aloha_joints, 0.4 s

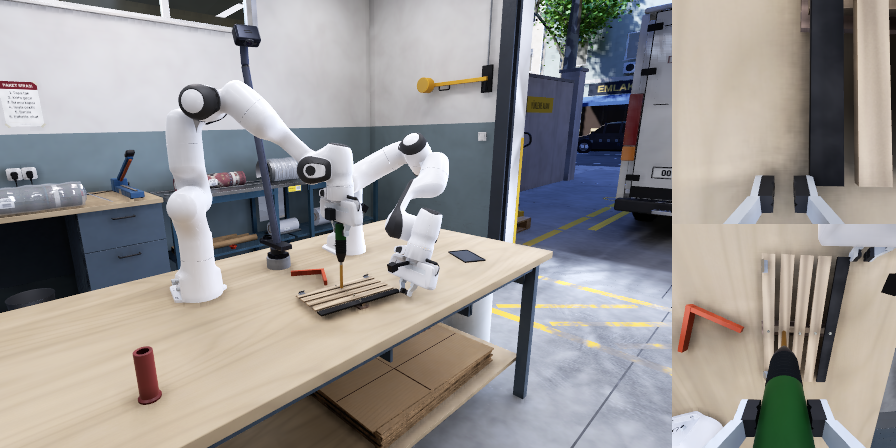R joints 55 0 -9 135 0 45 -37, 408 2 989, 0 0 -100, 99 -12 0, 37. L joints -42 62 56 121 -54 31 -52, 577 136 786, -6 -39 -92, -99 14 0, 15. Camera 1359 -818 1316, -74 63 -23, 65 76 -3
[-0.736, 1.089, 0.970, 2.103, -0.946, 0.537, -0.903, 0.19, 0.960, 0.007, -0.156, 2.349, 0.005, 0.789, -0.647, 0.46]

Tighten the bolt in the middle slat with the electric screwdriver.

[-0.736, 1.089, 0.970, 2.103, -0.946, 0.537, -0.903, 0.19, 0.960, 0.019, -0.154, 2.355, 0.005, 0.771, -0.644, 0.00]
